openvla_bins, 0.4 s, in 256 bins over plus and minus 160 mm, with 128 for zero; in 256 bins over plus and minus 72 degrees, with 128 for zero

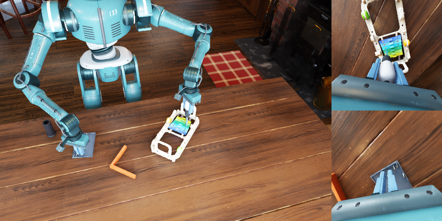R -405 196 1242, -2 69 72, -97 -20 16, 8. L 108 -11 1269, -1 69 73, -55 -61 57, 34. Base. Camera 1074, 2 -69 -72

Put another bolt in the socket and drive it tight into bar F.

129 128 135 128 124 124 21 128 128 128 128 128 128 0 128 128 128
